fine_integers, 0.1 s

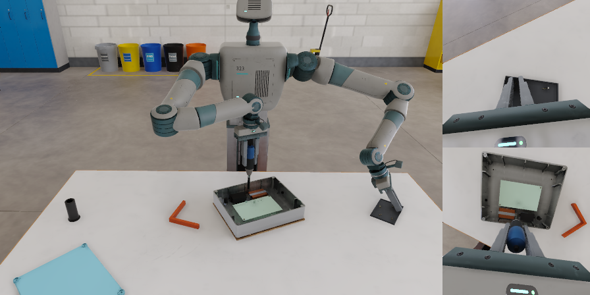R 380 -18 198, 0 0 -100, 40 -92 0, 37. L 449 618 20, 20 53 -82, 93 -36 0, 15. Base. Camera 1604 -110 896, -89 -2 -46, -2 100 -1
37957,-1767,19773,30734,6370,65,3659,44933,61793,1977,-22390,-15332,-6934,1514,0,0,0

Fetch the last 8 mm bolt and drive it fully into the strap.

37935,-1769,19911,30735,6371,71,0,44933,61818,2020,-22387,-15333,-6933,1514,1,-3,-2
